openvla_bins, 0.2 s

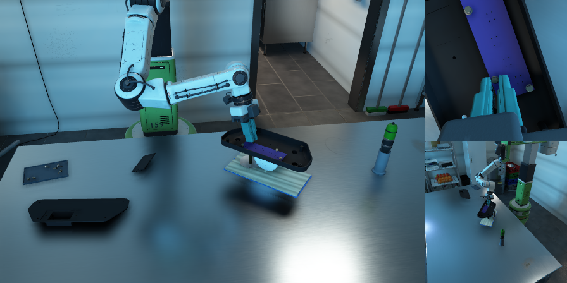R 131 -14 1302, 24 92 31, -68 39 -62, 8. Base. Camera 844, 0 -84 -55

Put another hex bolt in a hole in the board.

127 127 129 128 128 128 18 128 128 128
